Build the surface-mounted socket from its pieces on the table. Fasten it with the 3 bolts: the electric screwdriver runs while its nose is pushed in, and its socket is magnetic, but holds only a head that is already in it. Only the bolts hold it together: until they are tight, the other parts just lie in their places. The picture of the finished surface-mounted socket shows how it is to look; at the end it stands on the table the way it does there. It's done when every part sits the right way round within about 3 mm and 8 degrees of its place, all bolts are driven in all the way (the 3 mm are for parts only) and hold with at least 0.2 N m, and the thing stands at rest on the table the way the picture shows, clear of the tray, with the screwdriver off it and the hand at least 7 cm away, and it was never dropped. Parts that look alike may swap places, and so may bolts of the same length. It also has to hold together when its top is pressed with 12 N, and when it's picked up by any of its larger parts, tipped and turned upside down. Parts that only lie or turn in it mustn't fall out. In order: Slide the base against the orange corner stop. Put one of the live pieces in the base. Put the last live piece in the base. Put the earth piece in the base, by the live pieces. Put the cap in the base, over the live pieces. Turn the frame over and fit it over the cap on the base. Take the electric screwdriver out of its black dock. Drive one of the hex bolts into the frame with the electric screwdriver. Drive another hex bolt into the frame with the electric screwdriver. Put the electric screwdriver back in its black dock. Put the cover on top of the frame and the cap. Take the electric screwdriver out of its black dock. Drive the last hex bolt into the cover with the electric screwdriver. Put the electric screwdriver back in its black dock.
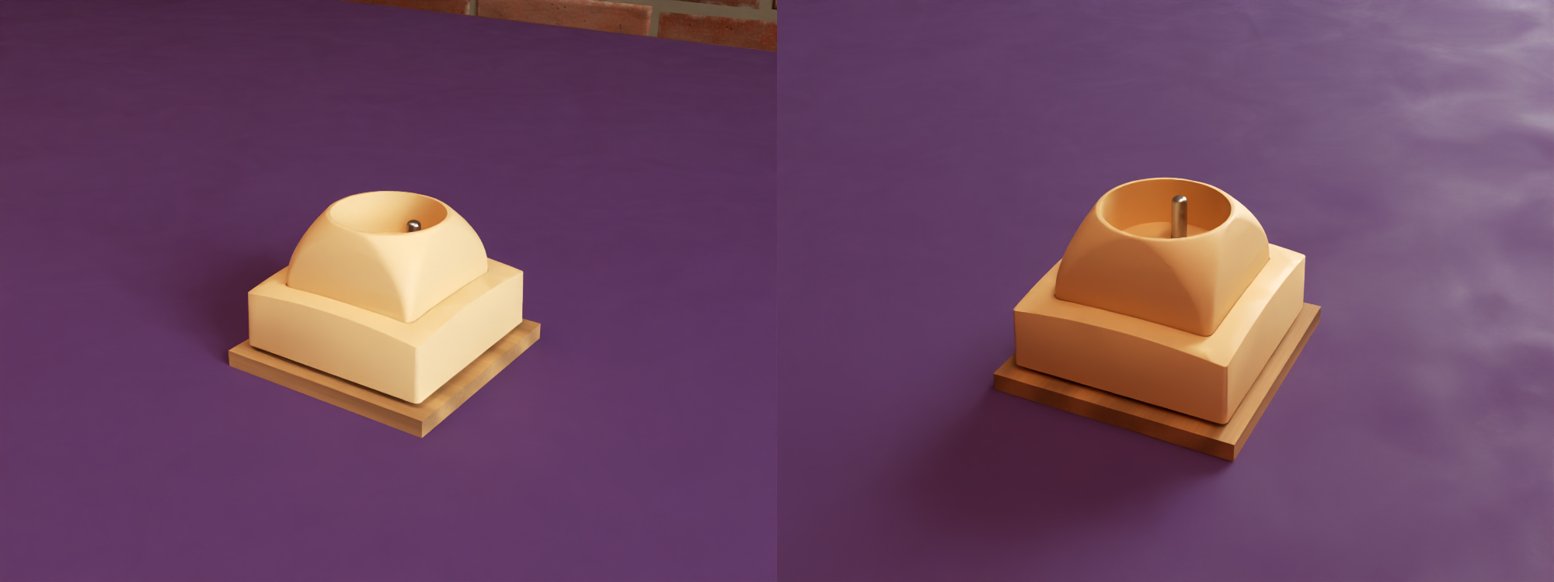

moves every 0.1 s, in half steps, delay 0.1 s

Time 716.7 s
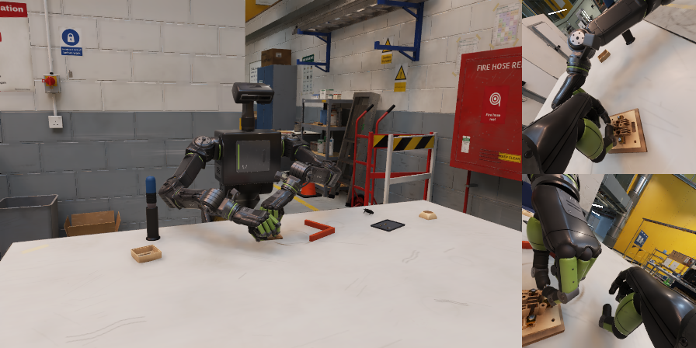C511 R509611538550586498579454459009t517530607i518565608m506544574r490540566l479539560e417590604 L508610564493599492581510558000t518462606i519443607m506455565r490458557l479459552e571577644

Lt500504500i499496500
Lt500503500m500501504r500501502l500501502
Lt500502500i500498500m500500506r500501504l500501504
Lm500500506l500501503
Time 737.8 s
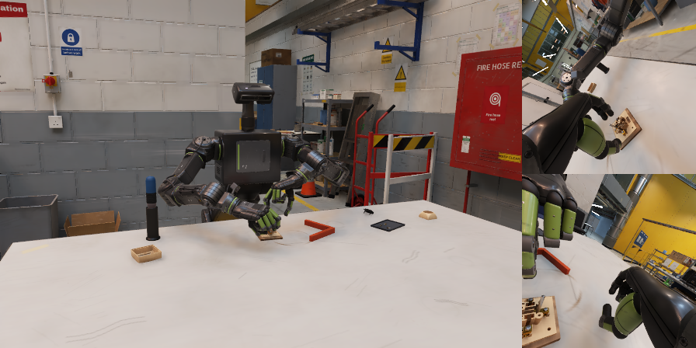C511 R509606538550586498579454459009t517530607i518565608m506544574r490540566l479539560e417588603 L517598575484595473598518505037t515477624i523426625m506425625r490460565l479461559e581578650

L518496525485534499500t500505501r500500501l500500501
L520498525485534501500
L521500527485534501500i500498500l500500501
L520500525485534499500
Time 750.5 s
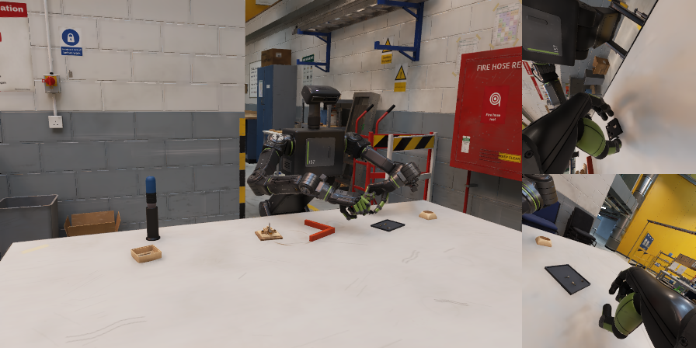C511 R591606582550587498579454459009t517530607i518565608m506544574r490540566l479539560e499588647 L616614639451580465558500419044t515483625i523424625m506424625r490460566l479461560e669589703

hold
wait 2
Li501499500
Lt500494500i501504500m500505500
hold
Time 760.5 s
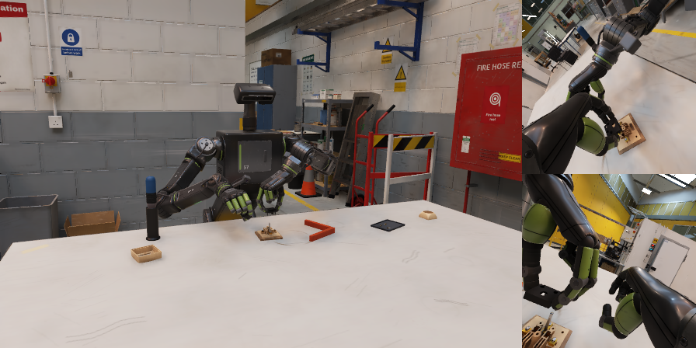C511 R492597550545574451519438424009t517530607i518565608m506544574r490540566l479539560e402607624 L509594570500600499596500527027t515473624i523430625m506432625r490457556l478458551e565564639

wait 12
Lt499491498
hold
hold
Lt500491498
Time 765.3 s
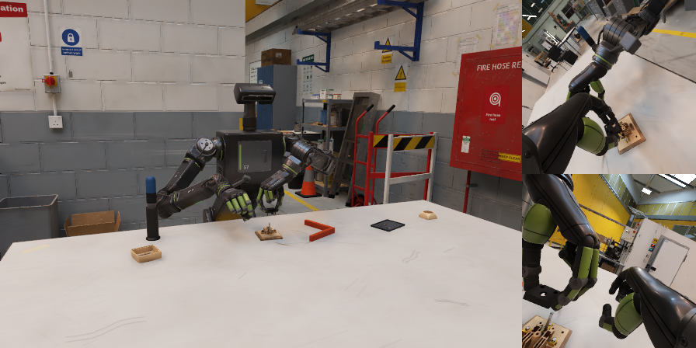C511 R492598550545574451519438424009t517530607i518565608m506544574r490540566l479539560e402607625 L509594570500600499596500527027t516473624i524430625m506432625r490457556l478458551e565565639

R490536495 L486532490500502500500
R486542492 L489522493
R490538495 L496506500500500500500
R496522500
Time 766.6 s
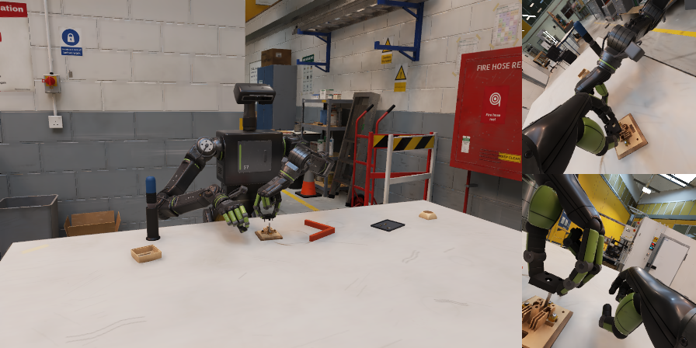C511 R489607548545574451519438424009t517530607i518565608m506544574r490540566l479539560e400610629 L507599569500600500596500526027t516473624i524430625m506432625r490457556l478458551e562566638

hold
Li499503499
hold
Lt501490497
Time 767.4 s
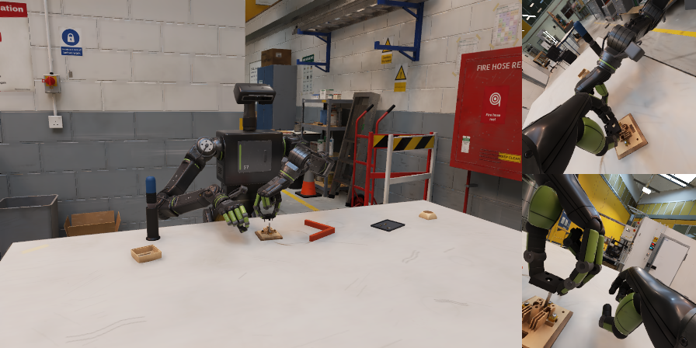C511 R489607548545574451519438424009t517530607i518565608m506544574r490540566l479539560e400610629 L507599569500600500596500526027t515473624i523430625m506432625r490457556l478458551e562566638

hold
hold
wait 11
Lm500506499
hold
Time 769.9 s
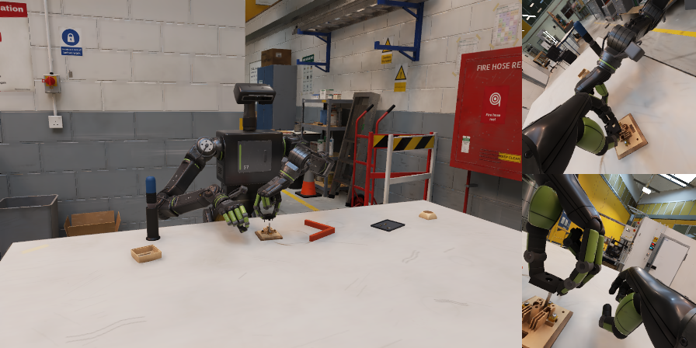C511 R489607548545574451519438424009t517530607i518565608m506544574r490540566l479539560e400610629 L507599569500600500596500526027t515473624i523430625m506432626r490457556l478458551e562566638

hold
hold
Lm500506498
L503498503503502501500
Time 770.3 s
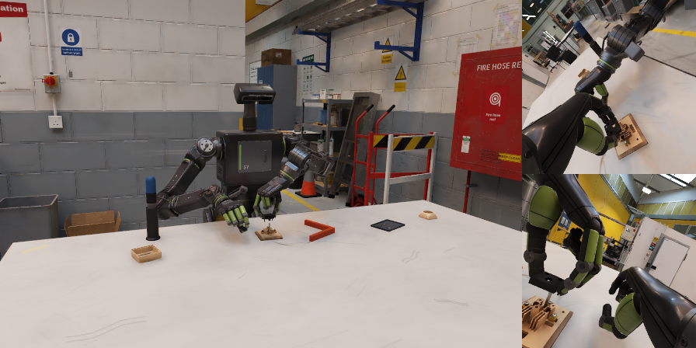C511 R489607548545574451519438424009t517530607i518565608m506544574r490540566l479539560e400610629 L507599569500600500596500526027t515473624i523430625m506432625r490457556l478458551e562566638

L504502500507512508500e481490494
L504506499509518514500
L502506499506512511500e476488494
L501504504
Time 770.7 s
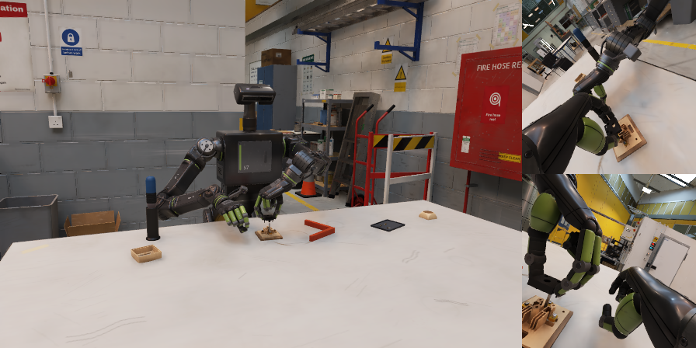C511 R489607548545574451519438424009t517530607i518565608m506544574r490540566l479539560e400610629 L507600568493600505598506518027t515473624i523430625m506432625r490457556l478458551e558564637

L501504504
L501506504e502496499
L501504502
L503508501
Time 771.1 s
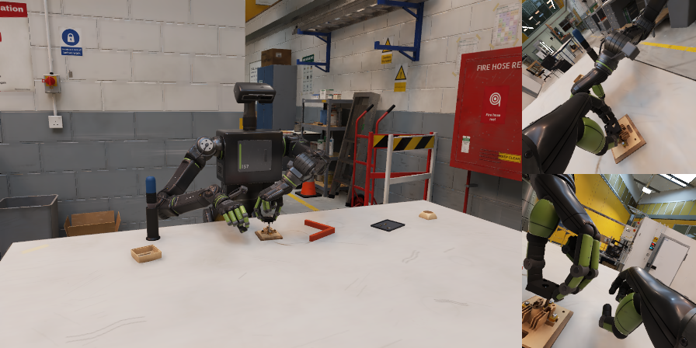C511 R489607548545574451519438424009t517530607i518565608m506544574r490540566l479539560e400610629 L507602568493600505598506518027t515473624i523430625m506432625r490457556l478458551e559564637

L501512502e499498498
L501510502
L503506503
L501506504e500496500
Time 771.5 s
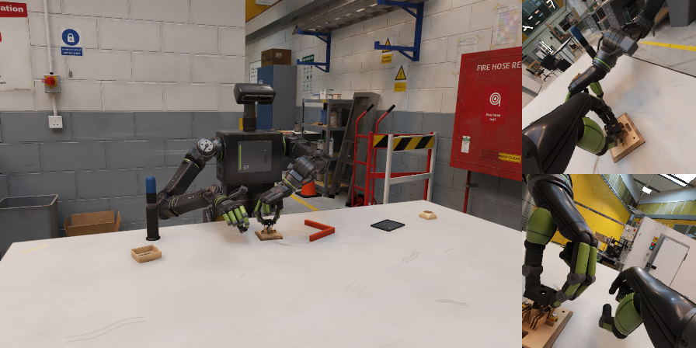C511 R489607548546574451519438424009t517530607i518565608m506544574r490540566l479539560e400610629 L507604568493600505598506518027t515473624i523430625m506432625r490457556l478458551e559564637

L501508504
L503510503
L501512504e499500498
L501508502i500502500
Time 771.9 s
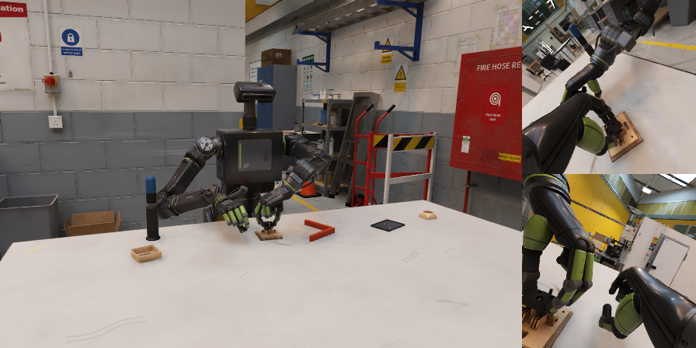C511 R489607548545574451519438424009t517530607i518565608m506544574r490540566l479539560e400610630 L507607569493600506598506518027t515473624i523430625m506432625r490457556l478458551e560564637

L501504502
L501504502e497494499
Re498502494 Li500503499
L503500501
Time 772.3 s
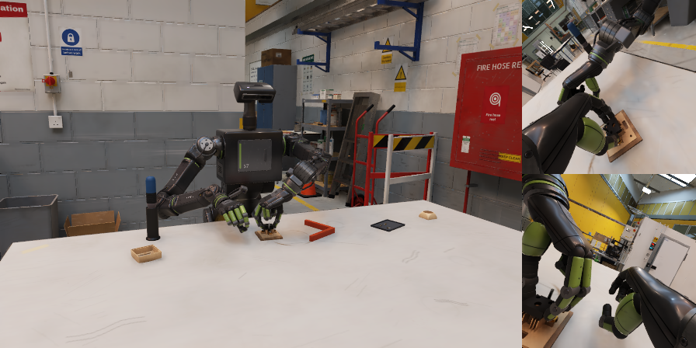C511 R489607548545574451519438424009t517530607i518565608m506544574r490540566l479539560e400610629 L508608568493600505598506518027t515473624i523430625m506432625r490457556l478458551e560563637

hold
L501498504
L500502504
L500504504
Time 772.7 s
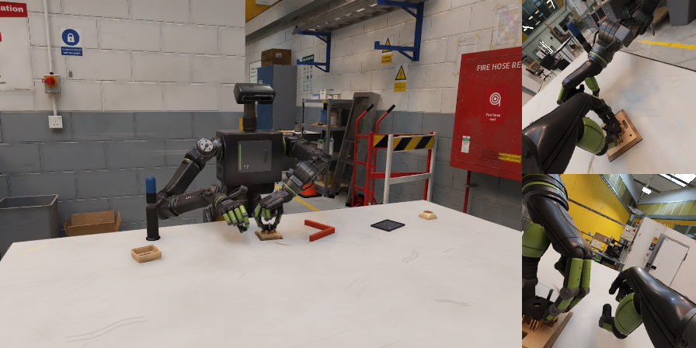C511 R489607548545574451519438424009t517530607i518565608m506544574r490540566l479539560e400610629 L508609568493600505598506518027t515473624i524430625m507432625r490457556l478458551e560564637

L501498502
Li500502500
hold
hold
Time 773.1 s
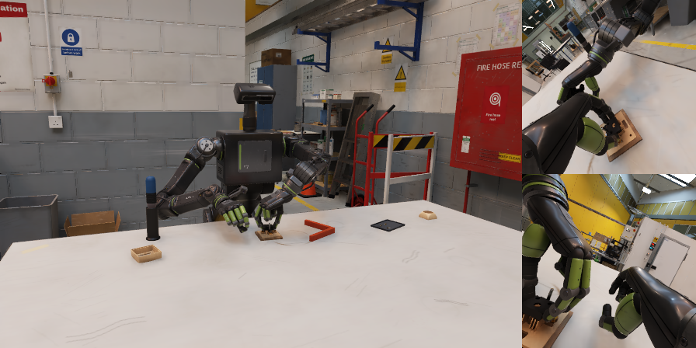C511 R489607548545574451519438424009t517530607i518565608m506544574r490540566l479539560e400610629 L508609568493600505598506518027t515473624i524430625m507432625r490457556l478458551e560564637

hold
R501496502 Lm499507498
hold
hold
L501500504
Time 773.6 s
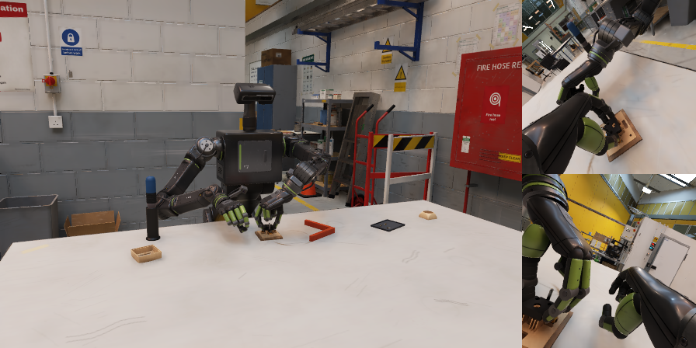C511 R489607548546574451519438424009t517530607i518565608m506544574r490540566l479539560e400610629 L508609568493600505598506518027t515473624i524430625m506432625r490457556l478458551e560564637

L501500504500502500500
hold
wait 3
Lt500495499i500501500m500504499
Lt500501500i500501500m500501500
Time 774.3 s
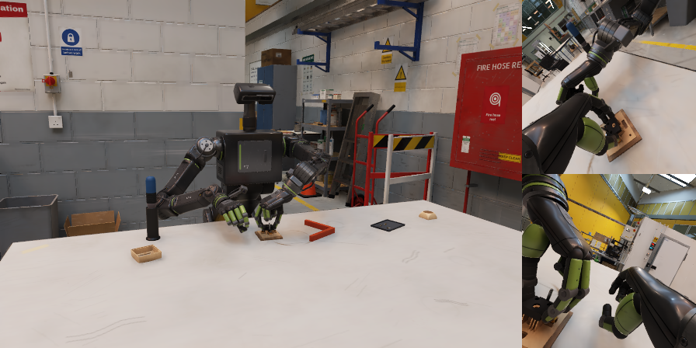C511 R489607548545574451519438424009t517530607i518565608m506544574r490540566l479539560e400610629 L508609568493600506598506517027t515473624i524430625m506432625r490457556l478458551e559564637

Lt500502500i500498500m500498500
L501500502t500504500i500496500m500496500
Lt500509500i500492500m500492500r500501502l500501501
Lt500510500i500495500r500502506l501503503
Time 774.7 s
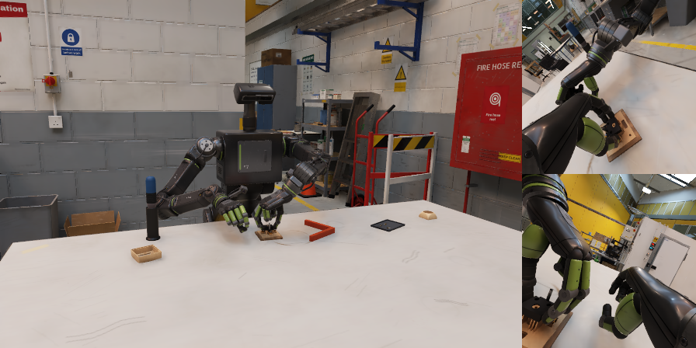C511 R489607548545574451519438424009t517530607i518565608m506544574r490540566l479539560e400610629 L508609568493600506598506517033t515475624i524427625m506429625r490457556l478458551e559564637

Lt500509500i500498500r500501504l500501504
Lt500502500m500499500r500501506l500501505
Lt500499500r500501505l500501505
Lr500501505l501501504
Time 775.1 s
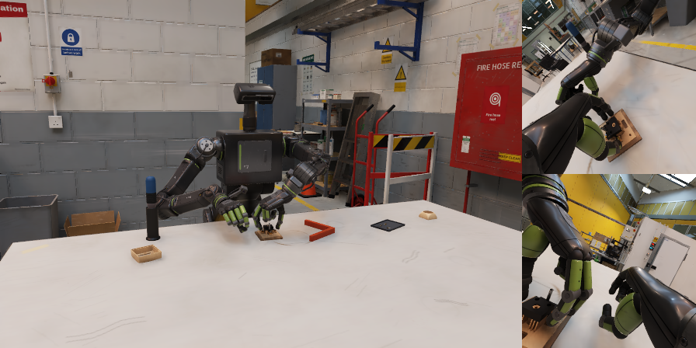C511 R489607548545574451519438424009t517530607i518565608m506544574r490540566l479539560e400610629 L508609568493600506598506517046t515484624i524423625m506423626r490459562l478460556e559564637

Ll501500503
hold
Ll500500501
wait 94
R501494502
R501484502 L501492502
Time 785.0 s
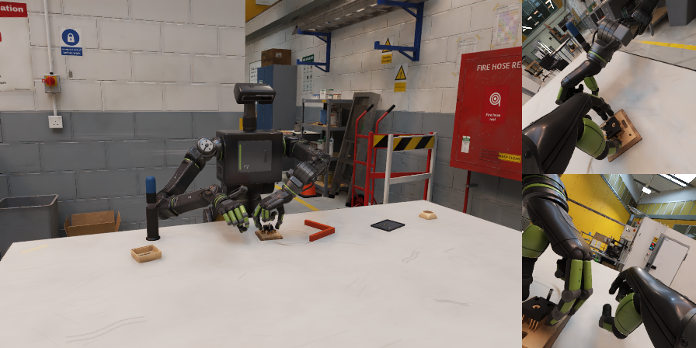C511 R489607548545574451519438424009t517530607i518565608m506544574r490540566l479539560e400610629 L508609568493600506598506517045t515483624i524423625m506423626r490460566l479461560e559564637

R501480502 L503484501
R501486502 L503476501
L503472501e497478499
L501468502
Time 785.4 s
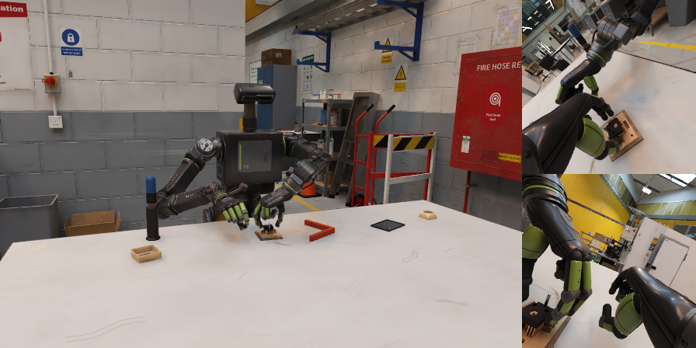C511 R489605548545574451519438424009t517530607i518565608m506544574r490540566l479539560e400608628 L508606568493600506598506517045t515483624i524423625m506423626r490460566l479461560e559561637

L503470501
L501478502
L501484502
hold
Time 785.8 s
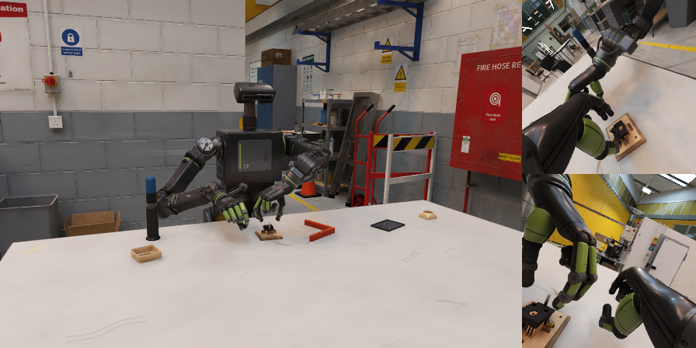C511 R489605548545574451519438424009t517530607i518565608m506544574r490540566l479539560e400608628 L508601568493600506598506517045t515483624i524423625m506423626r490460566l479461560e559558637

L501496502
hold
hold
hold
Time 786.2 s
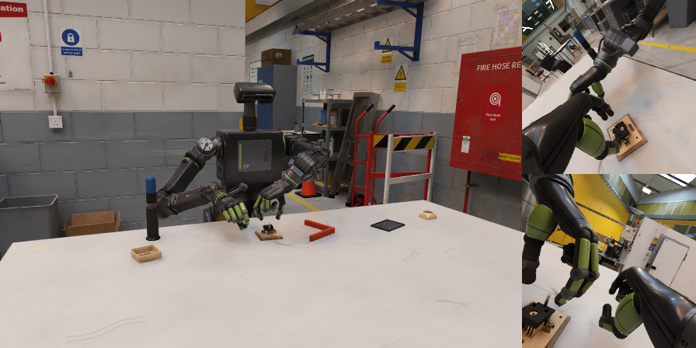C511 R489605548545574451519438424009t517530607i518565608m506544574r490540566l479539560e400608628 L508600568493600506598506517045t515483624i524423625m506423626r490460566l479461560e558558637

Rt501496506i499506508m500500507
Rt500483515i500520516m499506526
Rt500471517i504533516m499530545
Rt499467510i507533507m500555542
Rt499474502i504517500m502551524
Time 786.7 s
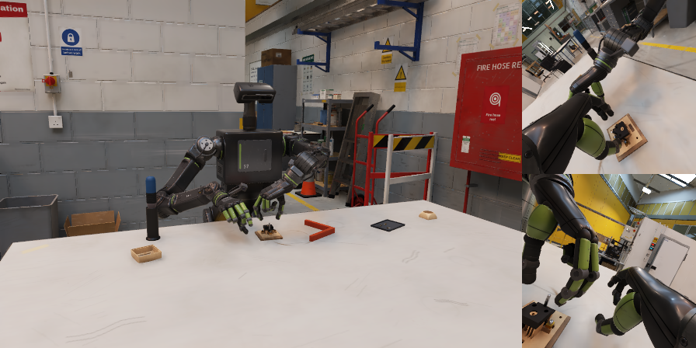C511 R489605548545574451519438424067t517502624i521599626m506570620r490540566l479539560e400608628 L508600568493600506598506517045t515483624i524423625m506423626r490460566l479461560e558558637

Rt498486499i503507499m500536506
Rt498494499m500516500
hold
hold
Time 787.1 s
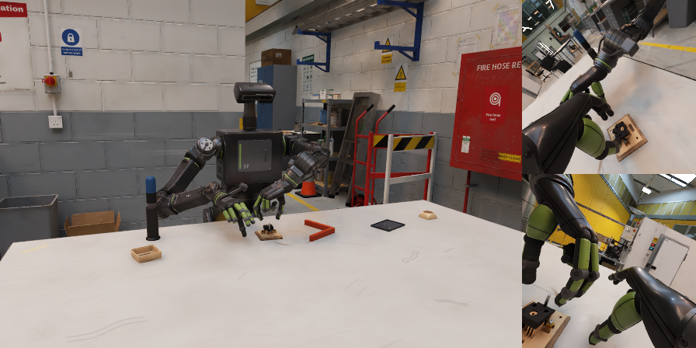C511 R489605548545574451519438424096t515488623i524605625m506607625r490540566l479539560e400608628 L508600568493600506598506517045t515483624i524423625m506423626r490460566l479461560e558558637

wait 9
R501496502t500504501i500497501m500495500 L501498504500498500500
R496486500t500508502m500497500 L512496508500494500500
R486470497501500502500t500515504i499495502m500495501r500501498l500500498 L525494514499488498500
R472448493503498503500t500520503i499492502m500493501r500500497 L544490522499480498500e576490525
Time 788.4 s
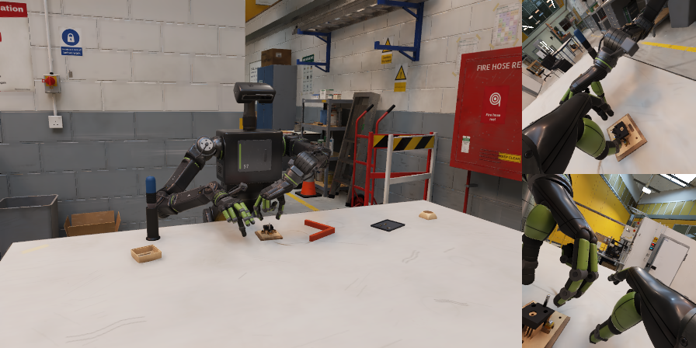C511 R488603548545575451519438424094t515493624i524602626m506603625r490540566l479539560e399606627 L509600568494600505598505520045t515483624i524423625m506423626r490460566l479461560e564558638

R459430492504498505500l501500497 L558488530499472498500
R451416488504498505500t500516500i500492501m500492500r500500497 L569486536501466497500
R448412487505496507500r500500497l501501498 L571488542502462499500
R448408485505496507500t500483498i501506498m500504499r500500502l500500502 L573486541500462500500e587480562
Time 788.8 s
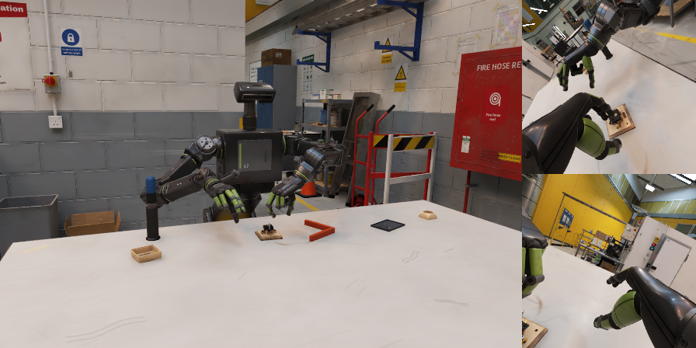C511 R479588545544577454523441422064t515514627i523592628m506594626r490540562l479539556e390592622 L522598575495600504591503541045t515483624i524423625m506423626r490460566l479461560e584556648

R448404487505498507500t500479498i501508498m500505499r500499503l500500503e473434480 L572486544499462498500
R450402486504498505500r500500502l500499503 L572486544501462497500e569476566
R451412488507496506500r500500502e490454478 L574494545503462497500
R455412489507496508500 L574482539499464498500e553472568
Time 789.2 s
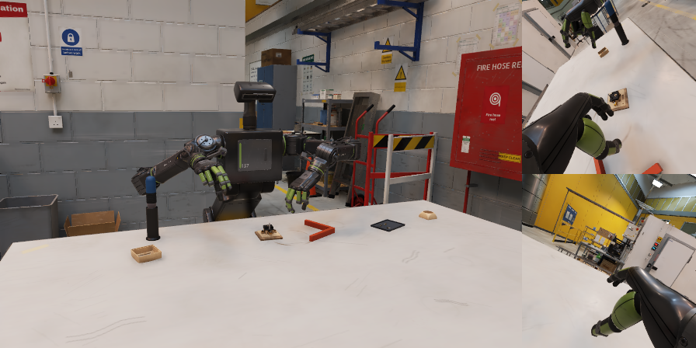C511 R467568542541581458527445421087t515496625i524599626m506598625r491540564l479539559e385578619 L538595584495600502576502566045t515483624i524423625m506423626r490460566l479461560e600551663

R464434496510496511500 L573492541501464497500
R481446507513494517500 L574482539499462498500
R498472518517490522500 L573492541501462497500
R509486524520488525500 L575490541501462497500
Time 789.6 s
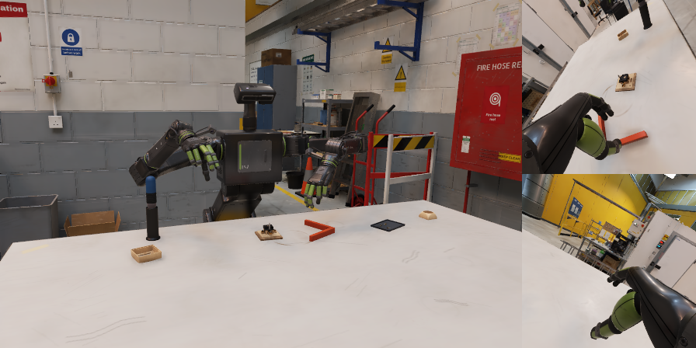C511 R461556542534588467536456418088t515495625i524599626m506599625r491540566l479539559e388570614 L553593592496600501554501584045t515483624i524423625m506423626r490460566l479461560e610547678

R512494527522488526500 L575488541501462497500e526486565
R517496528522488526500 L576484538501464497500
R523498528521490527500 L575484536501464497500
R539496530517492522500 L575484534501462497500
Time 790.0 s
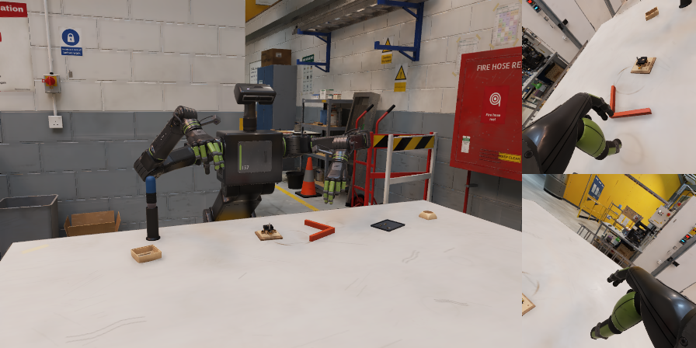C511 R463555548518597484550477416088t515495625i524599626m506599625r491540566l479539559e397564607 L570591600498600500529500596045t515483624i524423625m506423626r490460566l479461560e615545692

R558496536515492518500 L575486536501462497500
R577496540512494515500 L572486537501464497500
R591498545509494512500 L564488536501466497500e509496546
R591500545507496508500 L549490529501474497500
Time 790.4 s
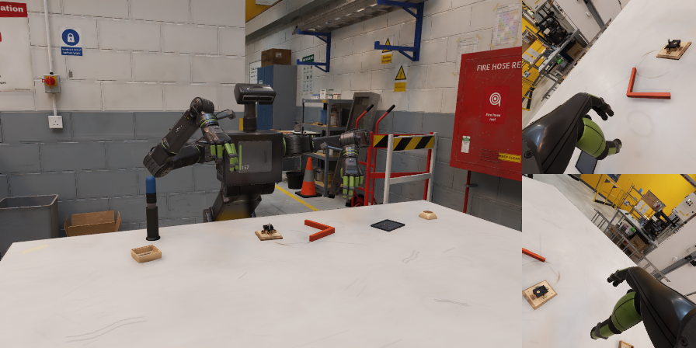C511 R476555556506600495556493418088t515495625i524599626m506599625r491540566l479539559e410559600 L586588608499600500501500600045t515483624i524423625m506423626r490460566l479461560e617545703

R582500542507496508500 L531492520499484498500
R563500532505496507500 L513498512501492497500
R543496523503498503500
R519498512
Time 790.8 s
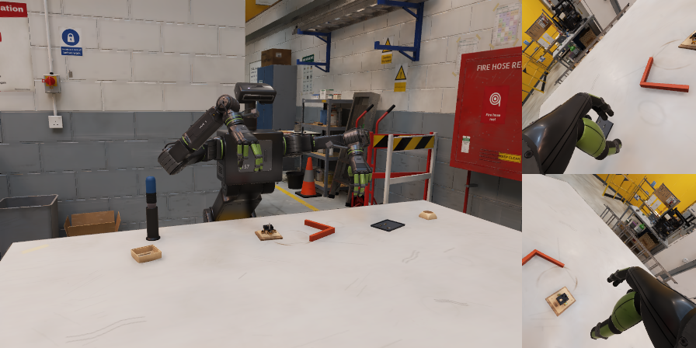C511 R492555564500600499559500419088t515495625i524599626m506599625r491540566l479539559e422556597 L592588611500600501490500599045t515483624i524423625m506423626r490460566l479461560e618545706

R506498504
R498498501500500500500
hold
hold
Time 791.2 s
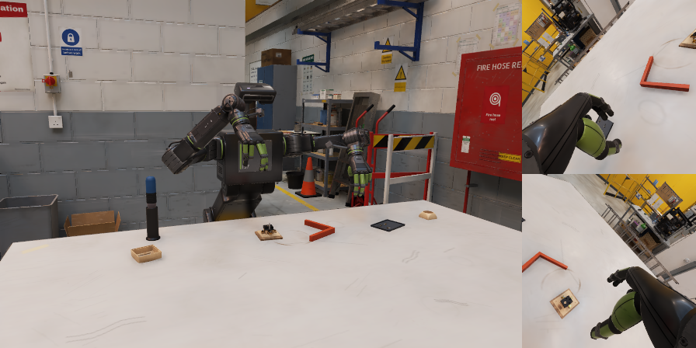C511 R494555565500600500559500419088t515495625i524599626m506599625r491540566l479539559e423556597 L592587611501600501490499599045t515483624i524423625m506423626r490460566l479461560e618545706

B500498500
B501491500
B503480500
B505469500
B507460499
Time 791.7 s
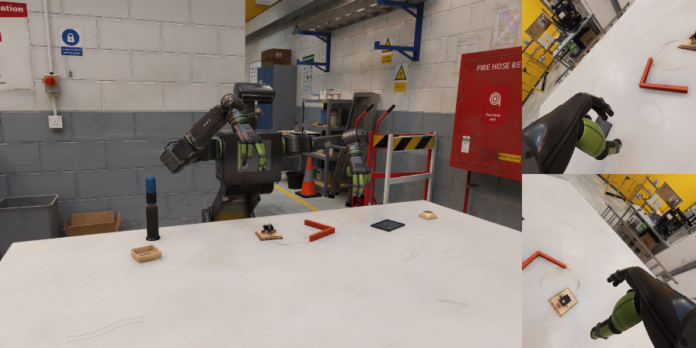C511 R490555563499600500559500419088t515495625i524599626m506599625r491540566l479539559e416556593 L588588609500600500490500599045t515483624i524423625m506423626r490460566l479461560e611545702

L495496498 B508452499
B509445499
B509439500
B510436500
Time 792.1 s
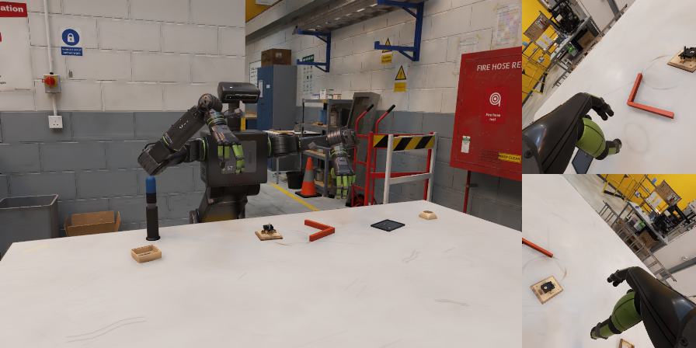C511 R470556551500600500559500419088t515495625i524599626m506599625r491540566l479539559e395556582 L568587597500600501490499600045t515483624i524423625m506423626r490460566l479461560e591545690

B510434499
B510433499
B510434499
B510438500
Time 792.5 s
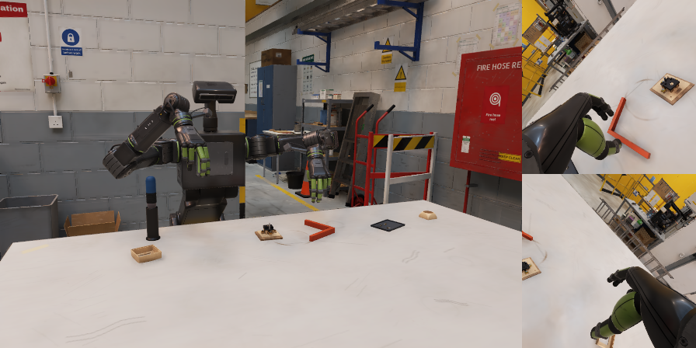C511 R444556537500600500559500419088t515495625i524599626m506599625r491540566l479539559e370556567 L542587583501600501490499600045t515483624i524423625m506423626r490460566l479461560e565545676

B509443499
B508449499
B507456499
B506464500
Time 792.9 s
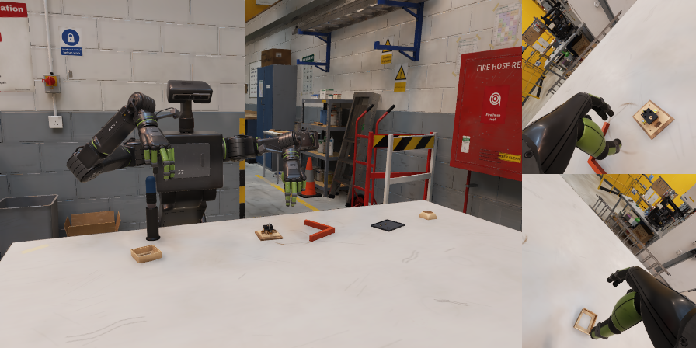C511 R422556525500600500558500419088t515495625i524599626m506599625r491540566l479539559e350556556 L520587570501600501491499600045t515483624i524423625m506423626r490460566l479461560e545545664

B504474500
B502485500
hold
hold
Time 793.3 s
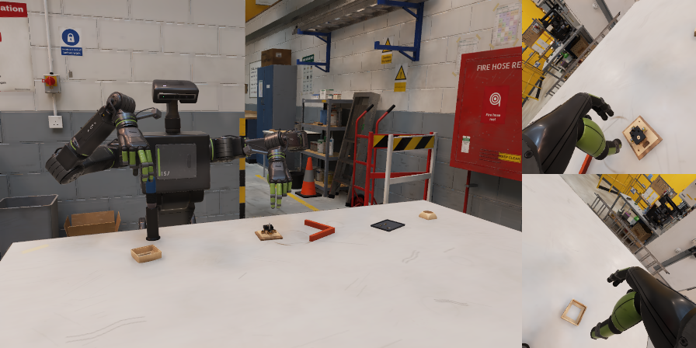C511 R413556520500600501558500419088t515495625i524599626m506599625r491540566l479539559e343556553 L511587565501600501491499600045t515483624i524423625m506423626r490460566l479461560e539545661

hold
hold
hold
hold
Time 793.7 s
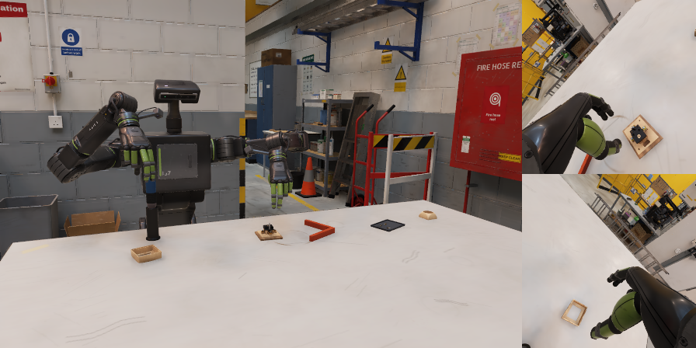C511 R414555520500600500558500419088t515495625i524599626m506599625r491540566l479539559e343556553 L513587566500600501491499600045t515483624i524423625m506423626r490460566l479461560e539545661

hold
hold
R499498503
hold
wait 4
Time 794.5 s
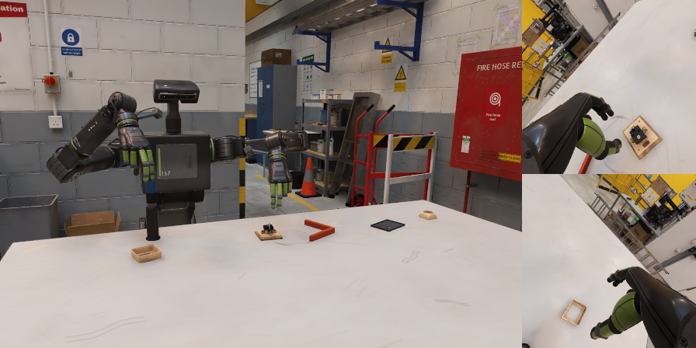C511 R414556520500600500558500419088t515495625i524599626m506599625r491540566l479539559e343556553 L512587566501600501491499600045t515483624i524423625m506423626r490460566l479461560e539545661

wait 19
R498498501
R499504498 L499500496
R502514493 L500502489500498500500
R503534490 L501502491
R502552489
R500570494
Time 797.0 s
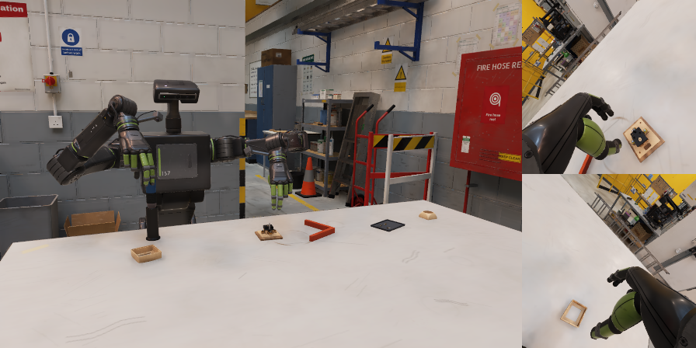C511 R415561519500600500558501419088t515495625i524599626m506599625r491540566l479539559e342560553 L513588564500600501490499599045t515483624i524423625m506423626r490460566l479461560e539545659

R499582498500498500500
R498590501 L498496501
R498590501
R501588502
